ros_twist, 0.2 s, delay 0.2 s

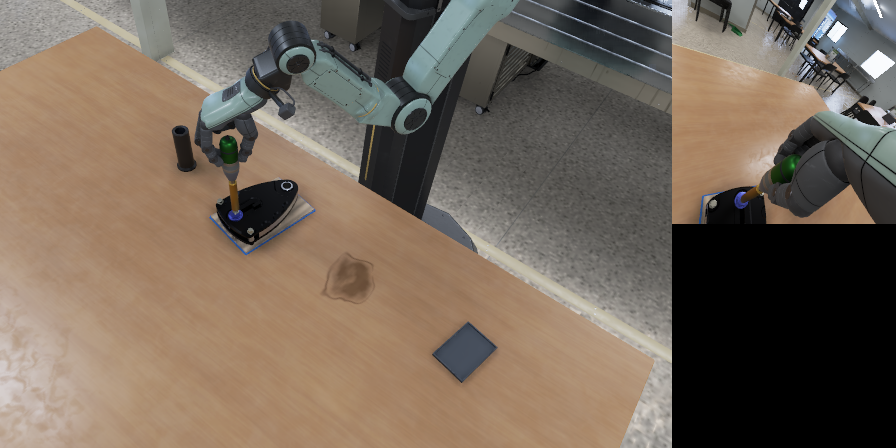R 34 -606 234, 0 0 -100, -43 -90 0, 25, tips 20 33 149, 31 77 150, 8 78 149, -14 52 68. Base. Camera 795 -870 998, -52 37 -77, 50 86 7

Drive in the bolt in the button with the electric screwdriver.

twist: {linear: {x: 0.001, y: 0.026, z: 0.007}, angular: {x: 0.01, y: -0.04, z: 0.00}}
gripper: {position: 0.010}
thumb: {thumb_x: 0.000, thumb_y: 0.000, thumb_z: 0.000}
index: {index_x: 0.000, index_y: 0.000, index_z: 0.000}
middle: {middle_x: 0.000, middle_y: 0.000, middle_z: 0.000}
ring: {ring_x: 0.000, ring_y: 0.000, ring_z: 0.000}
cmd_vel: {linear: {x: 0.000, y: 0.000}, angular: {z: 0.00}}
